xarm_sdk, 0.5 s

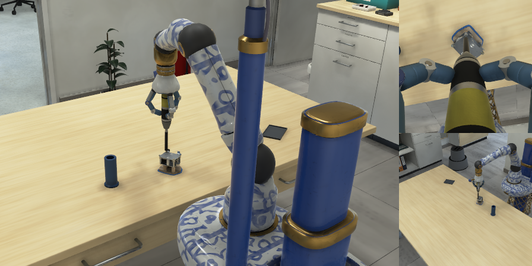R 542 -59 198, -1 -1 -100, -70 -71 1, 29, tips 0 -21 132, 22 12 132, -18 10 132. Base. Camera -744 821 884, 70 -56 -43, -61 -79 3
arm.set_servo_cartesian([541.5, -59.4, 198.4, 179.5, 0.0, -44.6])
arm.set_gripper_position(172)
arm.move_thumb(0.0, -21.3, 132.2)
arm.move_index(22.2, 11.9, 132.2)
arm.move_middle(-17.9, 10.1, 132.3)
base.move(0.0, 0.0, 0.0)

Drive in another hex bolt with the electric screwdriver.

arm.set_servo_cartesian([541.2, -59.9, 193.8, 179.5, 0.0, -44.6])
arm.set_gripper_position(84)
arm.move_thumb(0.0, -6.1, 121.1)
arm.move_index(3.1, -1.8, 118.0)
arm.move_middle(0.1, -1.8, 118.3)
base.move(0.0, 0.1, 0.0)
